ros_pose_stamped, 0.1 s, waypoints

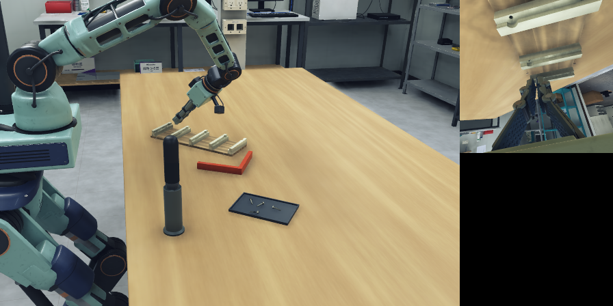R 401 331 816, -49 49 -72, -67 -74 -6, 5. Base. Camera 230 -1149 1330, 21 89 -40, 97 -22 2
pose: {position: {x: 0.4011, y: 0.3309, z: 0.8163}, orientation: {x: -0.871, y: 0.321, z: 0.338, w: 0.157}}
gripper: {position: 0.0054}
base: {forward: 0.0000, left: 0.0000, turn_left: 0.000}

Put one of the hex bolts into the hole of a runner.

pose: {position: {x: 0.3928, y: 0.3389, z: 0.8144}, orientation: {x: -0.871, y: 0.321, z: 0.338, w: 0.157}}
gripper: {position: 0.0004}
base: {forward: 0.0000, left: 0.0006, turn_left: 0.000}
